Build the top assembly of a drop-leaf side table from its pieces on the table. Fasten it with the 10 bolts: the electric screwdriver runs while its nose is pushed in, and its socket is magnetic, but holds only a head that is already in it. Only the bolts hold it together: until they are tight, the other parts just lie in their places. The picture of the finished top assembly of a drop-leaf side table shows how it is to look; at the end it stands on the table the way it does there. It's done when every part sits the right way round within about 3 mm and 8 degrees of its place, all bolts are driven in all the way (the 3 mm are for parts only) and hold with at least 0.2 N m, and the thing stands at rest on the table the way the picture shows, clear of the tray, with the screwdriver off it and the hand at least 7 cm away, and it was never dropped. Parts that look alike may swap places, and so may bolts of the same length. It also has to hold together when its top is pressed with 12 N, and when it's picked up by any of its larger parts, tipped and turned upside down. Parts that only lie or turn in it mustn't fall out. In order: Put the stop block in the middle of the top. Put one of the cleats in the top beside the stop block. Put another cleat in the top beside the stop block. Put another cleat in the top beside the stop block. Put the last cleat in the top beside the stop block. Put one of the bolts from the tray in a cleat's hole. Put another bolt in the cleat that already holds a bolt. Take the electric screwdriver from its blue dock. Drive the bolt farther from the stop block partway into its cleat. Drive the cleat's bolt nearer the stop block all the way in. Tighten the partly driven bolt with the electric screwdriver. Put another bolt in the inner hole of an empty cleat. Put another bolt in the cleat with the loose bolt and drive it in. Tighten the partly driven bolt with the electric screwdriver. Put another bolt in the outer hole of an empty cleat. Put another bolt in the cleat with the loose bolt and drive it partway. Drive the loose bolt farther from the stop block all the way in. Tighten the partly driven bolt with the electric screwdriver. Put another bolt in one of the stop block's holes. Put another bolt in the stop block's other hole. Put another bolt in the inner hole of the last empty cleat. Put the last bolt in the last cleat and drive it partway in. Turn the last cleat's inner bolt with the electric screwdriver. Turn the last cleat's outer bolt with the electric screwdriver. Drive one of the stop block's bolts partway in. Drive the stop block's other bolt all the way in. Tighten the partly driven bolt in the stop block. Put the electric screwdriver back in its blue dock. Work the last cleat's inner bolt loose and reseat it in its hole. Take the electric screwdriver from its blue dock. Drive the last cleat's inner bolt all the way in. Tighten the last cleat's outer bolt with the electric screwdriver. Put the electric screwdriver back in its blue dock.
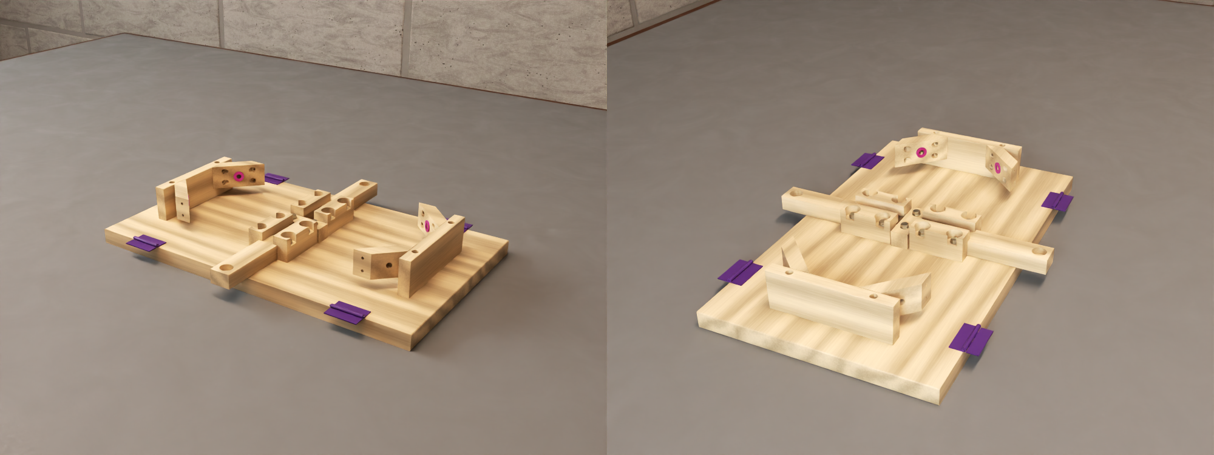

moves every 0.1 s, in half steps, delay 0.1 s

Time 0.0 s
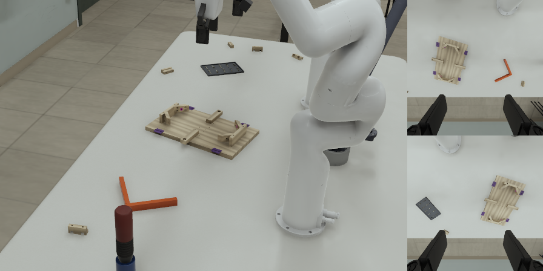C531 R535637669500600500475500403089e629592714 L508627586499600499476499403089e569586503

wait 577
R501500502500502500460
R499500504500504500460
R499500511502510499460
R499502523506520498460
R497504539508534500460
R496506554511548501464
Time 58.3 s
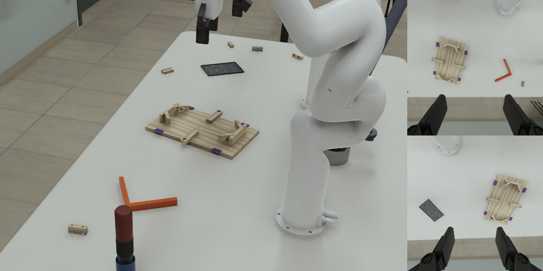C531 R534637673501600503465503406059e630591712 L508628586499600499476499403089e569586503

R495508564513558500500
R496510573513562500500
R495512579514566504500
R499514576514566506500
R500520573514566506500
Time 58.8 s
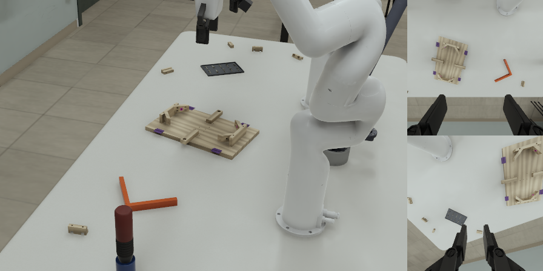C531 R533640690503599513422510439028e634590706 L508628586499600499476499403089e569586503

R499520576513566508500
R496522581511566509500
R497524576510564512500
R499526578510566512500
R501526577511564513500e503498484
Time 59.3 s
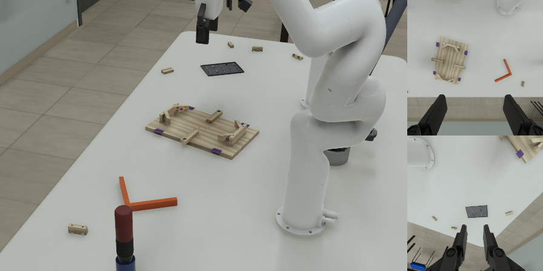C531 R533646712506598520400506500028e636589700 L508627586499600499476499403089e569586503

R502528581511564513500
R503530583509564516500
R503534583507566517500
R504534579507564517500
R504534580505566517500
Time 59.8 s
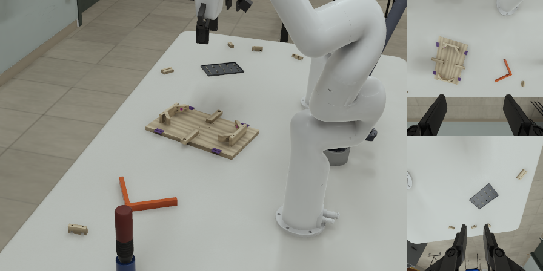C531 R534653731507597524414493551028e634588695 L508627586499600499476499403089e569586503

R504536580505566517500
R505540582503566518500
R502542581503564518500
R502544581503564518500
R502546581501564516500
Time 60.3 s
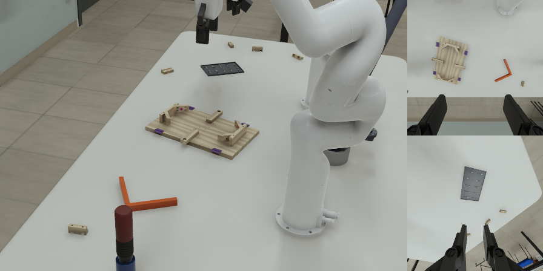C531 R535665754507597523465481592028e624585692 L508627586499600499476499403089e569586503

R504548585499564517500
R502548585499564517500
R501550584499566517500
R502552587499566517500
R504552587497564516500
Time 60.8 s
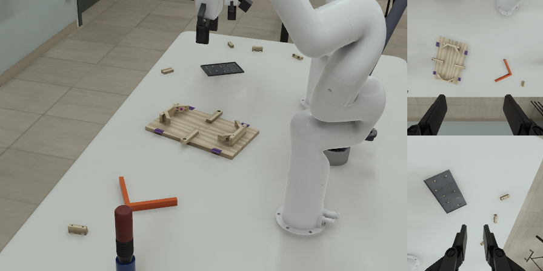C531 R536677776505598518525481595028e604584693 L508627586499600499476499403089e569586503

R506556586494566514500
R504554585494566514500
R505558591493566513500
R507562588491566511500
R507564584490564509500
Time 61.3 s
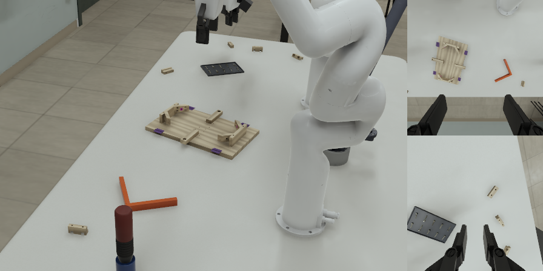C531 R538691797504599510572491569028e577593703 L508627586499600499476499403089e569586502

R507560575490558509500
R504554566490550507500e452562559
R504546551492540507500
R498538532495524504500
R501536516498512501500
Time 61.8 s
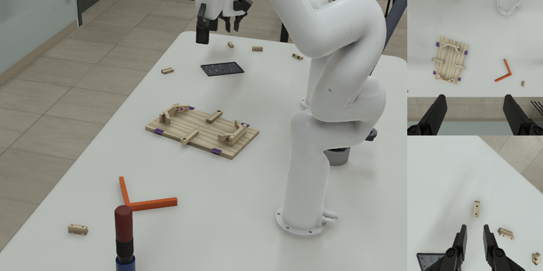C531 R540705813500600500595500530028e566608717 L508628586499600499476499403089e569586502

R500534506
R501532502
R501520502501500502500
R497510499
R498502501
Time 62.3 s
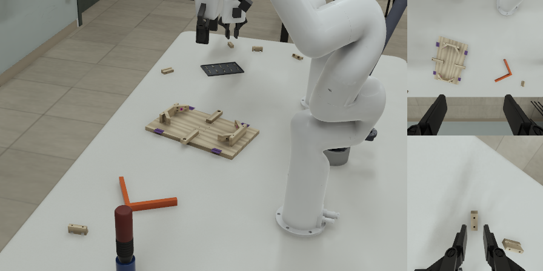C531 R540712815500600499596500527028e564611720 L508627586499600499476499403089e569586503

hold
hold
hold
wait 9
R500502500
R500508500
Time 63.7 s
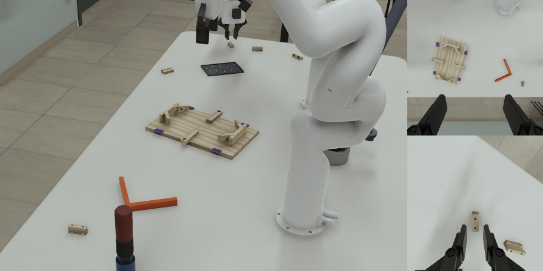C531 R540712815500600500596500527028e564611720 L508627586499600499476499403089e569586503

R500514500
R500520500
R499522503
R498524501
R498522501502500499500
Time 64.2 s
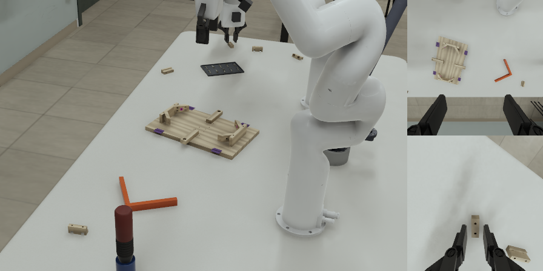C531 R539717815500600499596500527028e563613721 L508628586499600499476499403089e569586503

R500518500
R502512499
hold
R503500501
R500500500500500500472
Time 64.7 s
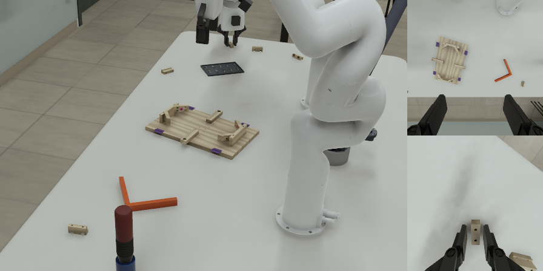C531 R540720815500600500596500527028e563614721 L508627586499600499476499403089e569586503

hold
hold
hold
hold
hold
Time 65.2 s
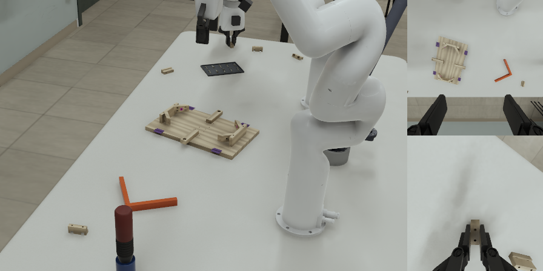C531 R539720815500600500596500527014e563614721 L508627586499600499476499403089e569586503

hold
hold
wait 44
R500498500
R500492500
R502478499
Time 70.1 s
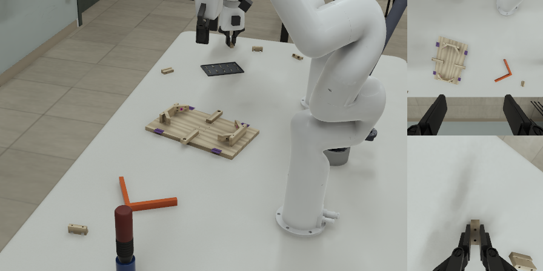C531 R539719815500600500596500527014e563614721 L508628586499600499476499403089e569586503

R504460501
R505452496
R501454489496500501500
R495462472492496502500
R490466455486492502500
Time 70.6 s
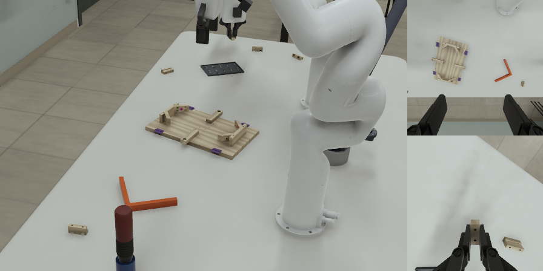C531 R540709813499600498596501528014e566608718 L508628586499600499476499403089e569586503

R485462433481488506500
R483462411475486506500
R483458400473484508500
R479458393469482510500
R483460394470484512500
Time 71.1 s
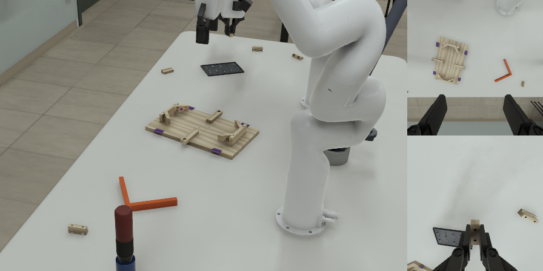C531 R536699791494597478591514539014e574598711 L508627586499600499476499403089e569586503

R479460393468484512500e526474477
R480462395469484514500
R481464393469482514500 L500500500500500500464
R486464395471484515500
R482464390469482516500 L498502501503498497500
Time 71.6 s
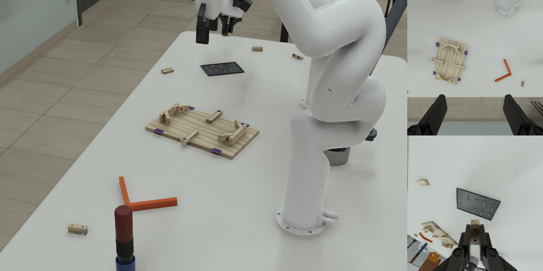C531 R531689763487587453582536545014e582592705 L508628586500600499476499403089e569586503

R485466393469484516500 L493504504508492491500
R483464392470486518500 L486508509514484485500
R482466390471486520500 L479514513520476477500
R477466388471486520500 L475522514526466469500
R480472389471488520500 L472528519530460461500
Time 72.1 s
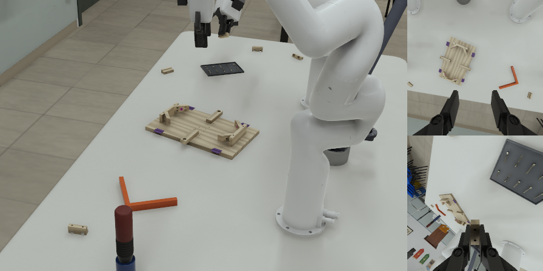C531 R526680735483570431568559543014e590588700 L504630589514598514493515401053e567586504

R481472393471488522500 L474530523531458459500
R482476390470490524500 L474534525530454457500
R478478390470490524500 L477536528530454457500
R481482393472492524500 L482538529528454456500
R480480391472492524500 L489538531525452454500
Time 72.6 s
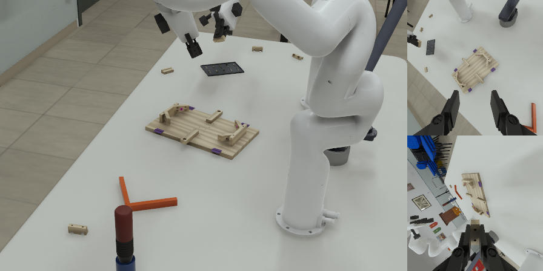C531 R520673704478544413548583529014e594586696 L497640596538578550545532417053e564585508

R483480392472494524500 L496540533525452454500
R483482392472494524500 L499542532526452456500
R484484390470496526500 L504548532525452454500
R482484390470496526500 L511548536525452452500
R483486392472498525500 L518550536524456455500
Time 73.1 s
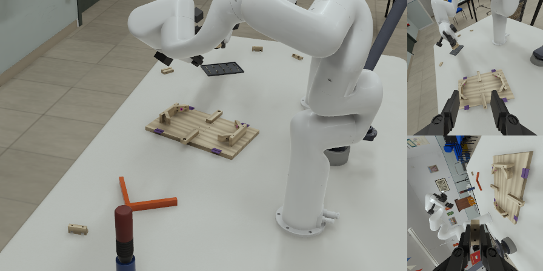C531 R516669679476518405529595511014e594585693 L498649604538552577582521446053e564585508

R482490390472498525500 L522550537524458457500
R484494390470500526500 L524544536522464464500
R484494388470502526500 L525540534518472469500
R483496394472504525500 L522530535513482481500e488500508
R482496403474504523500 L516522537508490491500
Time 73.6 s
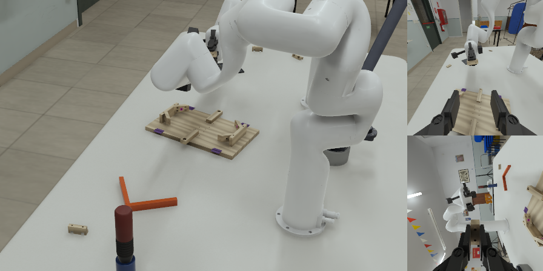C531 R511666648476487404504599485014e585588691 L503660614526527593596500473053e562585509

R485498412477504520500 L514516539
R489498430482504516500e456518480 L514512538
R491500457488504510500 L509508529
R496502474494502506500 L503504518
R496502493 L500502508
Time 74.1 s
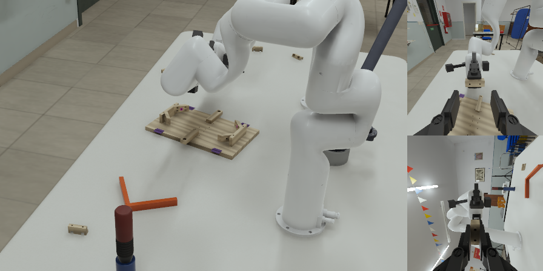C531 R508666635476473407492596474014e576591688 L505663621525526593597500474053e560584515

hold
hold
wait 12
L501500504
L502500508
L502504514
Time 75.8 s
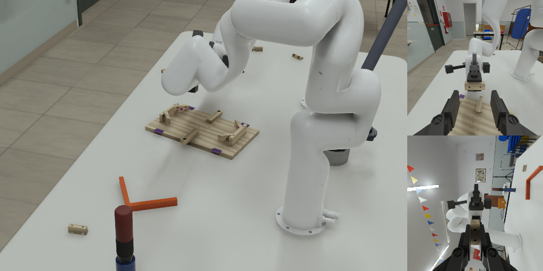C531 R508666635476473407493596474014e575592687 L506663623525526593597500474053e560584516

L503506518
L505506523
L505504523502498499500
L505506523
L503504518
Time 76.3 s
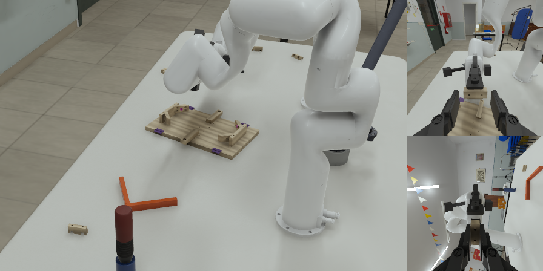C531 R508666635476473407493596474014e575592687 L507664628524526594597500475053e559584521

L502502512
L499502504
L501500502
hold
hold
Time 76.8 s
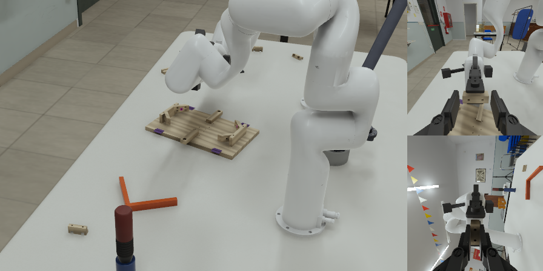C531 R508666635476473407493596474014e575592687 L507665630524526594597500475053e559583523

L500500500500500500460
L500500500500500500460
L500500500500500500460
L500500500500500500460
L499500498500500500460
L499500498500500500490
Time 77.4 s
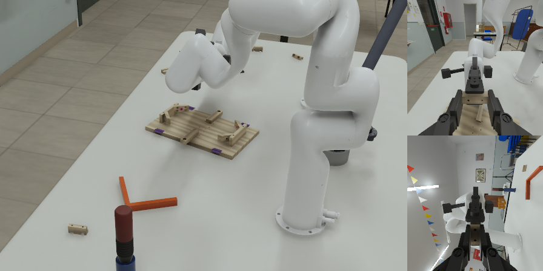C531 R508666635476473407492596474014e575592687 L507665630524526594597500475042e559583523

L498500501500500500490
L498500501500500500490
hold
hold
hold
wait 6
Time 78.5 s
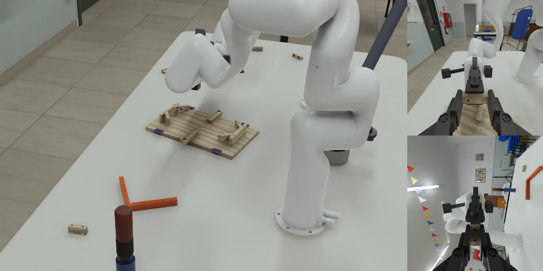C531 R508666635476473407493596474014e575592687 L507665630525526593597500475041e559583523

hold
hold
R502498499500498500514
R502498499500498500513
hold
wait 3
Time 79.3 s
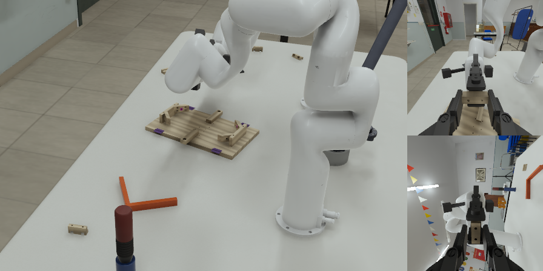C531 R509666634477473407493596474027e576591687 L507665630524526594597500475041e559583523

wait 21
R501502504 L500502500498500501500
R502504508 L500504500496500501500
R505508523 L501514502487500506500
R509510541 L501528502476502512500
R512514557 L503544503463504516500
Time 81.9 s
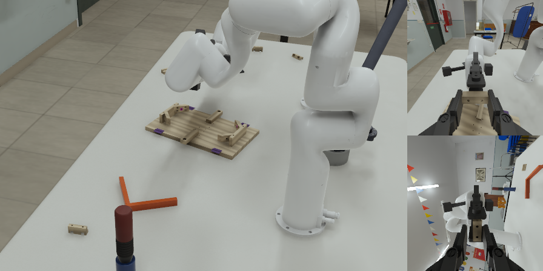C531 R509667638477473407493596474027e575592689 L507667630524532592597501474041e560583523

R517516560502500499500 L501558504450506522500
R517510555510500497500 L502566506441508527500
R516500545522500495500 L502568506438508528500
R518492543536498493500 L502572506434510529500
R525490547547498489500 L502572508435512527500
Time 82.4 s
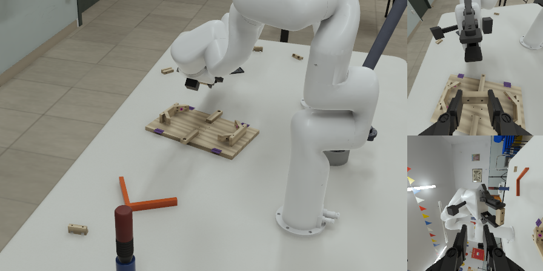C531 R514669651476483405495599484027e583589691 L508682631518574565594507466041e561584531

R529488554557500486500 L502572506434514525500
R532492555562500485500 L503572503436514522500
R531492559566500483500 L501566504441512520500e515526594
R530496562566500483500 L501558502447512517500
R529496560564498484500 L497542499462508512500
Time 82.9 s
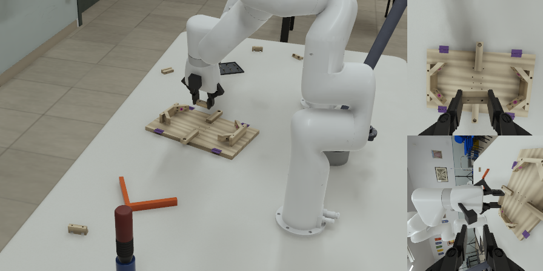C531 R522667666477535409508594534027e618583686 L508701632505599515588503452041e564589554

R530496562567498485500 L498536501477504505500
R529496560567498485500 L502536499490502503500
R530500562568500483500 L499536498
R529502560566500483500 L499528498500500500500
R531502564566498483500 L499520498
